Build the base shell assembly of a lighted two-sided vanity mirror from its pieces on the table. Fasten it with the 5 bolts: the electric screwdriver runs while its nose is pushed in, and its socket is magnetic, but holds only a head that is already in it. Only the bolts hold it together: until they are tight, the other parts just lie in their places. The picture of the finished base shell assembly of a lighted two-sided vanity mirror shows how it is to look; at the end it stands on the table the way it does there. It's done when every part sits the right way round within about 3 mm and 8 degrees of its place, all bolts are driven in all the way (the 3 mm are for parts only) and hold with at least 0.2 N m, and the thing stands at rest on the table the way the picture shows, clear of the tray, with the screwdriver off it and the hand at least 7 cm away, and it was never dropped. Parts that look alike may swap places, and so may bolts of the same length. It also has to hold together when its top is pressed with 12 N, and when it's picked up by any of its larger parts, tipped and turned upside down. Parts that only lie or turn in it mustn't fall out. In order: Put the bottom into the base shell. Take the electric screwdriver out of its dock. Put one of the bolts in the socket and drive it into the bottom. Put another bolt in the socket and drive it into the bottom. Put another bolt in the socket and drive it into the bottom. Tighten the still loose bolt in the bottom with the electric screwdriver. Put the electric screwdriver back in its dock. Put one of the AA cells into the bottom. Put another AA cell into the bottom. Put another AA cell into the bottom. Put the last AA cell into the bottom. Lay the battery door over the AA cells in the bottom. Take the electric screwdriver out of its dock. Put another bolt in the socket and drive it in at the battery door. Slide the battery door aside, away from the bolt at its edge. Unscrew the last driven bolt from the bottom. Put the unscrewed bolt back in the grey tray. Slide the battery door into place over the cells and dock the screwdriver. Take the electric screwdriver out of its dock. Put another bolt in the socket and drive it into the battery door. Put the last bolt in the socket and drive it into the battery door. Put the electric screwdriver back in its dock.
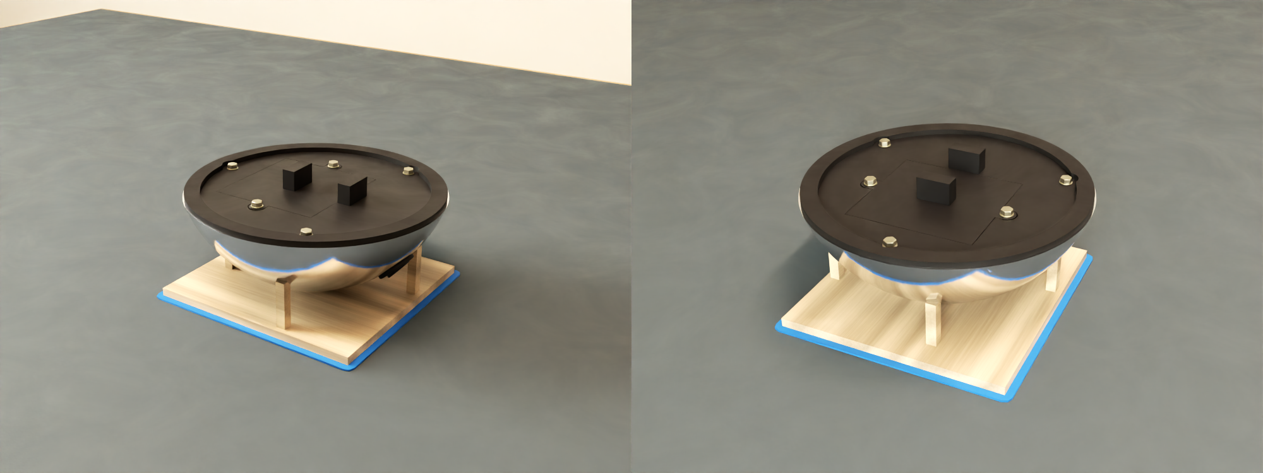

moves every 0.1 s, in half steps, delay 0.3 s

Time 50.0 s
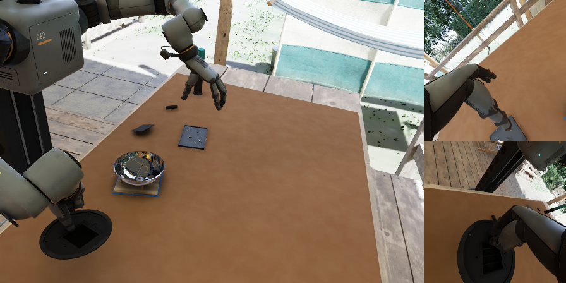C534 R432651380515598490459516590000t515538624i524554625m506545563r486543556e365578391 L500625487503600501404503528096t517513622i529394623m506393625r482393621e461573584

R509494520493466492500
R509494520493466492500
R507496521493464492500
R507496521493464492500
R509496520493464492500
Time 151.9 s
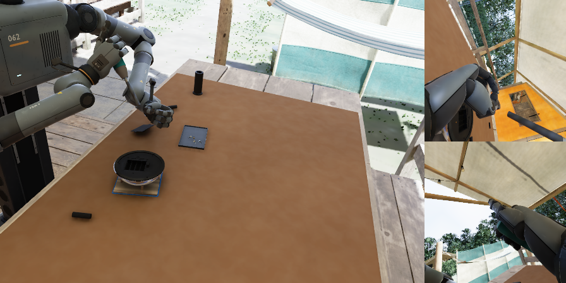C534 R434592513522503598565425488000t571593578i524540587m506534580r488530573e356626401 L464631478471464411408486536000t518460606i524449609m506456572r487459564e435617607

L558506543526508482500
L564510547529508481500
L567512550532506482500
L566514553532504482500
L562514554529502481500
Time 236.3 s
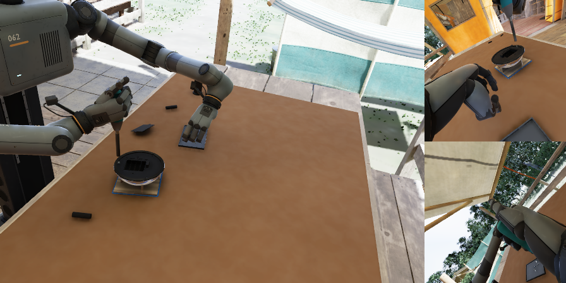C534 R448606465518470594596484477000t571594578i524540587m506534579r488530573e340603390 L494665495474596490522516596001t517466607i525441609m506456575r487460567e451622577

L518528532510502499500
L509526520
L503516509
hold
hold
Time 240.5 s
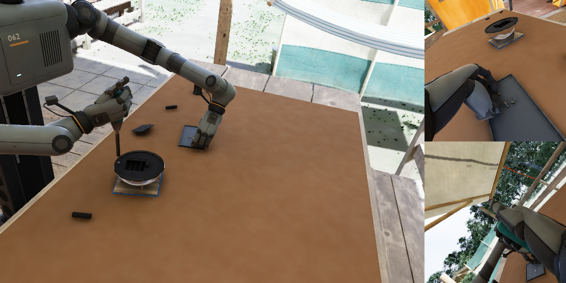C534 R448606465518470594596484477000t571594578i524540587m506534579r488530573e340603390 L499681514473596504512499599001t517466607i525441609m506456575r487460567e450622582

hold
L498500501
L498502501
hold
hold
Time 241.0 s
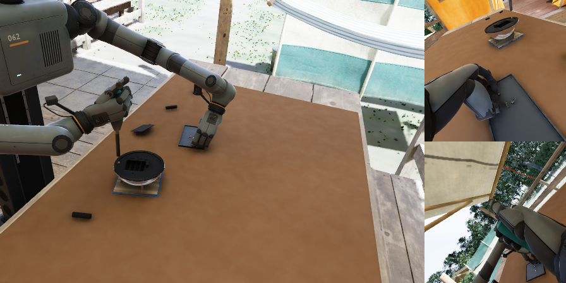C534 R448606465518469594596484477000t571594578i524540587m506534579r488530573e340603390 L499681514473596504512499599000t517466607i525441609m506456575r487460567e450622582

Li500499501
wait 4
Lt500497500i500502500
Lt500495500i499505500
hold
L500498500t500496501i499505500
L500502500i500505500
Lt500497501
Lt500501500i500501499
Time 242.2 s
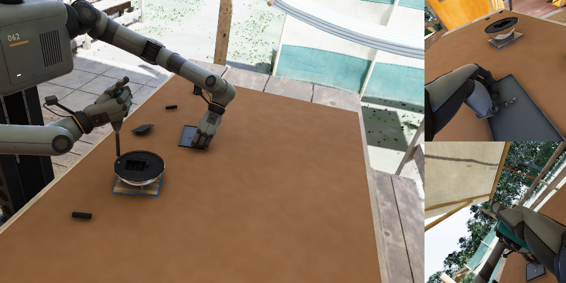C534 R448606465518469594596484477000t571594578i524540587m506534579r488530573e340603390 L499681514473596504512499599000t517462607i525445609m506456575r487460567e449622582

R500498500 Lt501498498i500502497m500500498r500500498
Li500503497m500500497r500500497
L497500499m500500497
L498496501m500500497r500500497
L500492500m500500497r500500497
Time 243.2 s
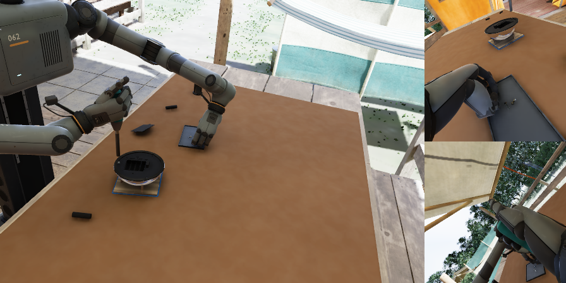C534 R448606465518470594596484477000t571594578i524540587m506534579r488530573e340603390 L499680514473596504512499599000t517460607i524448608m506456569r487460561e450622583

Lr500499499
Lr500499499
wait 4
R498490505497500499500 L497488499
R496478512496500495500 L496472495
R492468524494500489500 L491456486499498504500
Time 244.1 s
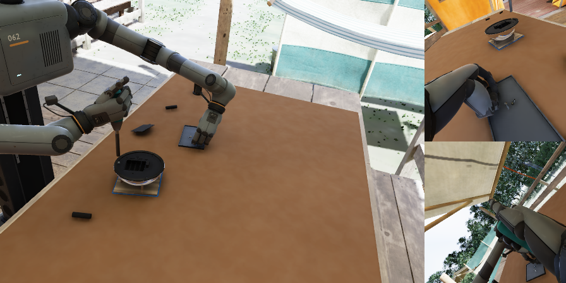C534 R448606465518470594596484477000t571594578i524540587m506534579r488530573e340603390 L499680514473596504512499599000t517460607i524448608m506455565r487458558e450622583

R486464539490502484500 L485446476502496512500
R481466554486502479500 L476438464503492520500
R477466566485502476500 L471432455505490526500
R476468575485502471500 L467428448504488530500
R473470580485502469500 L462430446505486532500
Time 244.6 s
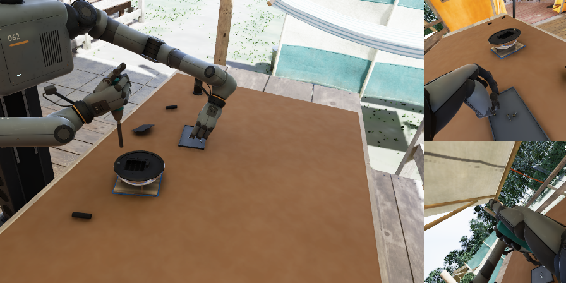C534 R445599471516473595594473477000t571594578i524540587m506534579r488530573e340604390 L496670510467594504510499599000t517460607i524448608m506455565r487458558e451620583

R473472580483502470500 L459432445505486532500e515486476
R473474580483502470500 L459434445505488532500
R474480577484504472500 L457438445506488534500t502497499
R477484572484504472500 L457442445504486535500
R482490564484502474500 L458446447503486533500
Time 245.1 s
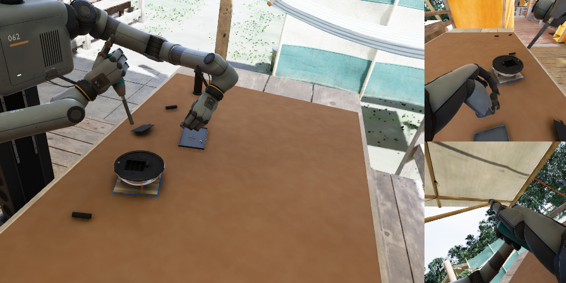C534 R438591492512482598582446480000t570594578i524540587m506533579r488530573e346615394 L486650495442581503499496600000t517460607i524448608m506455565r487458558e454617577

R486494556486500478500 L457448450505488532500
R490498544487502481500 L457454456504488530500
R496502531490502483500 L463464467503488527500
R501506521491500486500 L465470474504490522500
R506508511493500492500 L469476479503492520500
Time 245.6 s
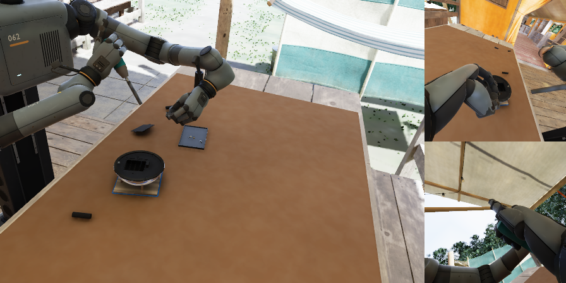C534 R432588511511492599565425487000t570594578i524540587m506533579r488530573e357626402 L473632479418557497488489599000t517460607i524448609m506455565r487458558e456616569

R508508504 L472484487501494515500
R503502501497500499500i500499492 L475490494501496508500
L483496500502498506500e498498513
R498498501 L492498501
hold
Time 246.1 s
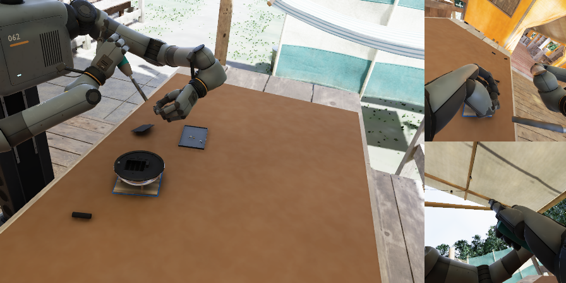C534 R433590514511495599560420489000t570594578i524540587m506533579r488530573e360626403 L465626474411544492484485598000t517460607i524448609m506455565r487458558e455618570

Rm500501492 L500500500
hold
hold
hold
hold
hold
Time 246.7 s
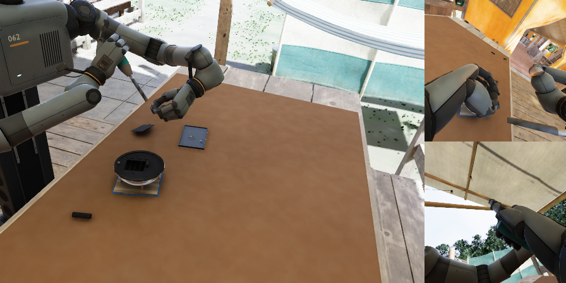C534 R433590514511495599560420490000t570594578i524540587m506533579r488530573e360626403 L464625474410542492484484597000t517460607i524448609m506455565r487458558e455618571

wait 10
L497506510
L493514522499500498500
L490516531
L491516533498500501500
L490514527
L490508520
L491504516
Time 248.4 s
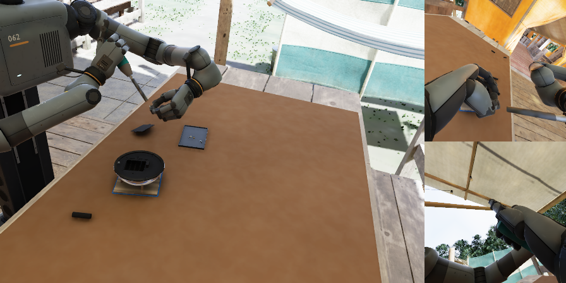C534 R433590514511495599560420490000t570594578i524540587m506533579r488530573e360626403 L462628479410543492484484597000t517460607i524448609m506455565r487458558e454619576

L491502516
L494502513
hold
hold
hold
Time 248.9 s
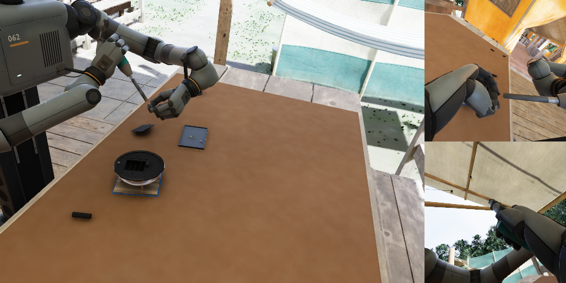C534 R433590514511495599560420490000t570594578i524540587m506533579r488530573e360626403 L460630484410543491484485597000t517460607i524448609m506455565r487458558e451620581

hold
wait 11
L498498501501502502500
L496496501500502506500
L496492501501504510500
L497494503501504510500i500503499
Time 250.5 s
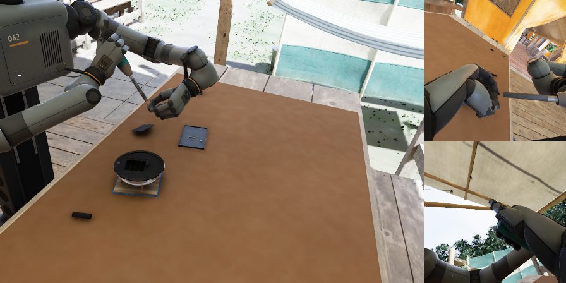C534 R433590514511495599560420490000t570594578i524540587m506533579r488530573e360626403 L460630484410542492484484598000t517460607i524448609m506455565r487458558e451620582

L496496501501502508500
L496496501
hold
L499498503
L498498501
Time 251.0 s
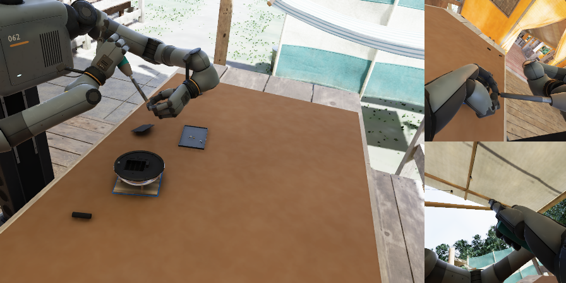C534 R433590514511495599560420490000t570594578i524540587m506533579r488530573e360626403 L459629485407535494488483598000t517460607i524449609m506455565r487458558e451621580

L498498501
L498498501
hold
L498498501
Rr500500494
hold
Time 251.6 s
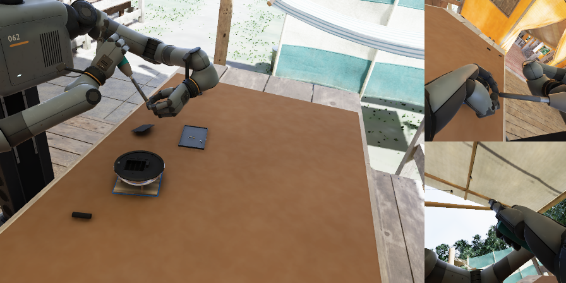C534 R433590514511495599560420490000t570594578i524540587m506533579r488530573e360626403 L459628485407535494488483598000t517460607i524449609m506455565r487458558e451621581

hold
hold
Ri500499492
R500500500499500498500m500501492
L498498501
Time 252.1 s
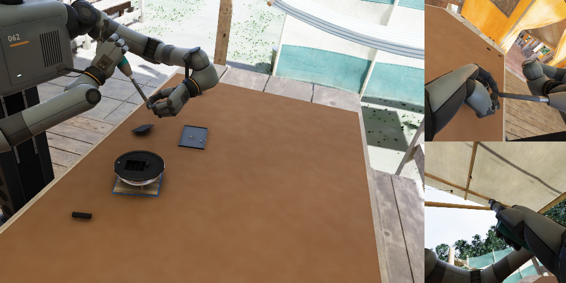C534 R433590514511496599560420490000t571594578i524540587m506533579r488529572e360626403 L458628485407535494488483598000t517460607i524449609m506455565r487458558e451621581

hold
R498498501
hold
hold
hold
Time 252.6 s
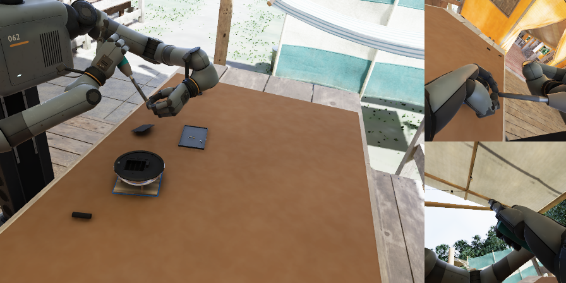C534 R433590514511495599559420489000t571594578i524539586m506533578r488529572e360626403 L458628485407535494488483598000t517460607i524449609m506455565r487458558e451621581

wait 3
L498500501
L496500501
L496500499499500498500
L496498499499498496500
L496498501499498492500
L498498501499496490500
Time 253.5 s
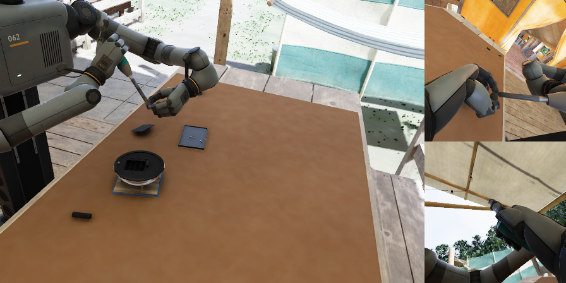C534 R433590514511495599559420489000t571594578i524539586m506533578r488529572e360626403 L458628485407535494488483598000t517460607i524449609m506455565r487458558e451621581

L498498501497494484500
L501496502497492480500
L499494503497492480500
L499494503497492480500
L501496502498494484500
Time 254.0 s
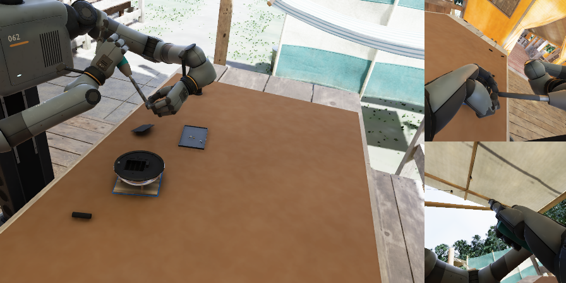C534 R433590514512495599559420489000t571594578i524539586m506533578r488529572e360626403 L458628485410543491483485597000t517460607i524449609m506455565r487458558e450620584

L501496502499496490500
hold
hold
hold
hold
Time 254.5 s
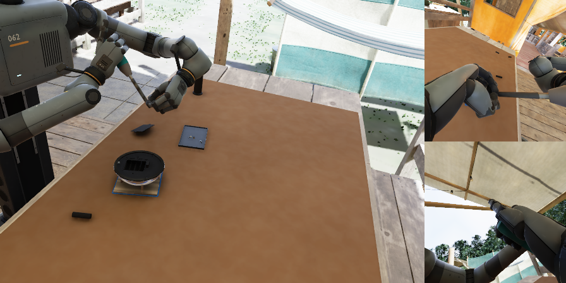C534 R433590514511495599559420489000t571594578i524539586m506533578r488529572e360626403 L458628485419556485476490596000t517460607i524449609m506455565r487458558e449618589

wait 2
L498498501498496501500
L498500501495492504500
L499500503489488506500
L499500504484482510500
L499502504483478510500e469516537
L497502503481476511500
L497502503479476512500
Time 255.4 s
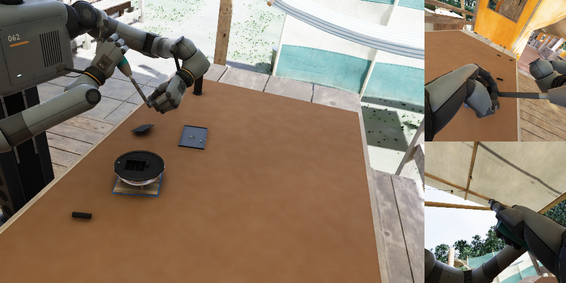C534 R433590514511495599559420489000t571594578i524539586m506533578r488529572e360626403 L458628485418554478470494595000t517460607i524449609m506455565r487458558e447619591

L499502503481478513500t502497498
L499502503484480510500
L499500503487484507500
L499500503493492505500
hold
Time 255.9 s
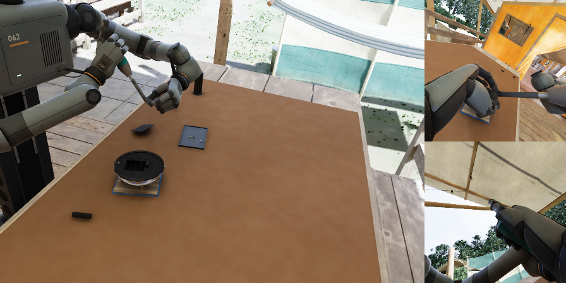C534 R433590514511495599559420489000t571594578i524539586m506533578r488529572e360626403 L458628485421539453451506587000t517460607i524449609m506455565r487458558e437625600

hold
hold
hold
hold
L498500501498498501500
L498500501495492504500
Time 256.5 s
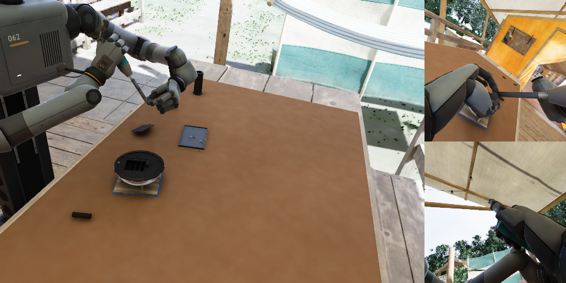C534 R433590514511495599559420489000t571594578i524539586m506533578r488529572e360626403 L458628485423533445445509583000t517460607i524449609m506455565r487458558e434627602

L498500501489488506500
L496500501484484510500
L496500501483480510500
L496500501481476511500e455524516
L497502503479476512500
L496502501481478513500
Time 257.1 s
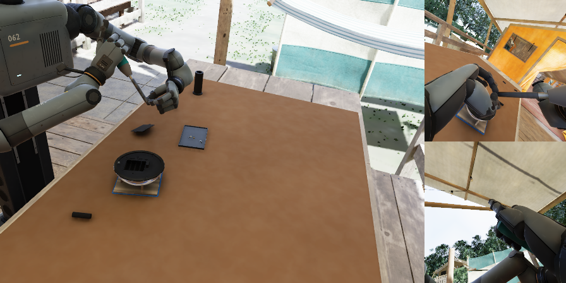C534 R433590514511495599559420489000t571594578i524539586m506533578r488529572e360626403 L458628485428524435436513576000t517460607i524449609m506455565r487458558e427632605

Ri500499492 L496500501484480510500
L498500501487484507500
L498500501491490505500
hold
hold
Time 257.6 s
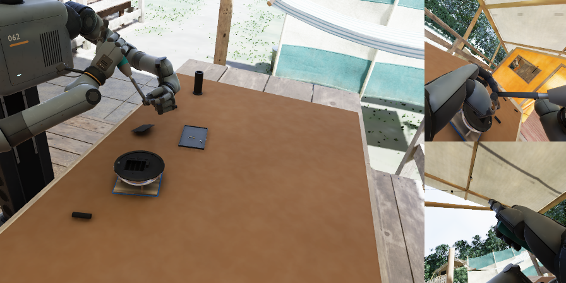C534 R433590514511495599559420489000t571594578i524539586m506533578r488529572e360626403 L458628484441506420422517560000t517460607i524449609m506455565r487458558e417638606

hold
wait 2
L498498501498498501500
L498500501495494504500
L496500501491490505500
L496500501487484507500
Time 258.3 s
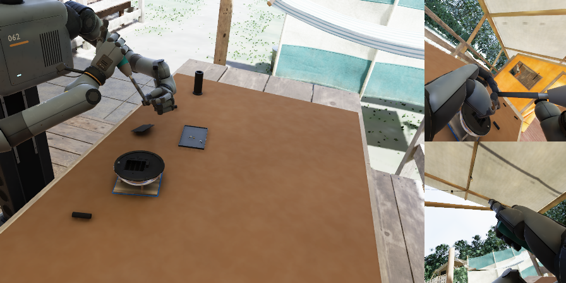C534 R433590514511495599559420489000t571594578i524539586m506533578r488529572e360626403 L458628484444502417419518555000t517460607i524449609m506455565r487458558e414640606

L496500501484480510500
L496502499481476513500
L496502499479476512500
L496502501481476511500
Rr500501494 L496500501483478510500
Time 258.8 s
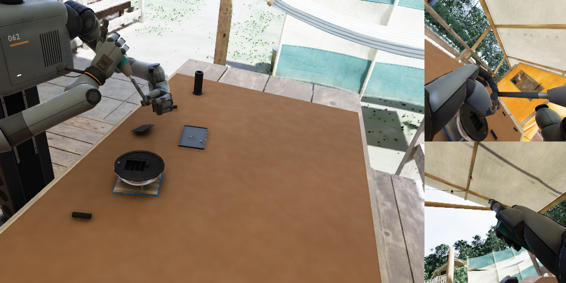C534 R433590514511495599559420489000t571594578i524539586m506533578r488529572e360626403 L458628484456489411411517542000t517460607i524449609m506455565r487458558e402647603

L496500501486484509500
L498500501489490506500
L498500501495494504500
hold
hold
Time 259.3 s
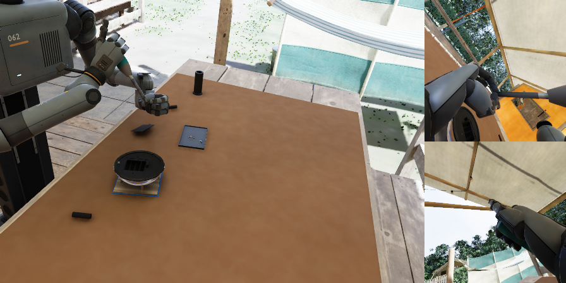C534 R433590514511495599559420489000t571594578i524539586m506533578r488529572e360626403 L458627484474472407404514523000t517460607i524449609m506455565r487458558e389653596

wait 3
L500500500t501498499i500502499m500500501r500500501
L501502497t501499499
Li500501499m500501503r500501502
L504502499r500501503
L504504499t501499500m500501503e506500500
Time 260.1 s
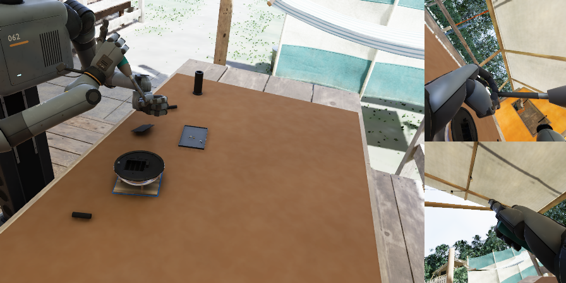C534 R433590514511495599559420489000t571594578i524539586m506533578r488529572e360626403 L458628484477470408403513520000t517460607i524449609m506455566r487458558e386654594

Lt500499500m500500502r500500503
L502504499m500500502
L503506497t500499500m500500502
L505506496r500500501
L506504498
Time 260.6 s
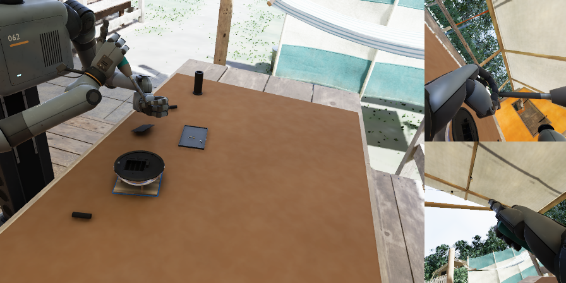C534 R433590514511495599559420489000t571594578i524539586m506533578r488529572e360626403 L459628483477470407403513520000t518461607i524448609m506456570r487459562e387654594

L513504500m500500501
L522502501
L524496502
L522492503r500500501
L521488505
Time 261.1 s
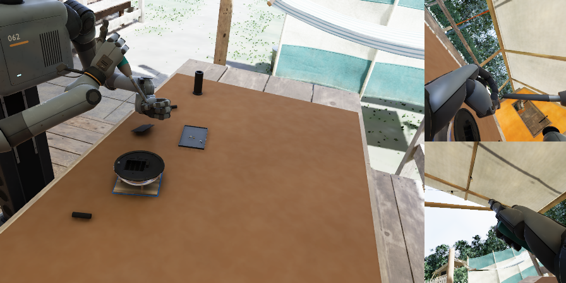C534 R433590514511495599559420489000t571594578i524539586m506533578r488529572e360626403 L461630483477470407403513520000t518460607i524449608m506457572r487459563e388655593

L519486506
L512492504
hold
hold
hold
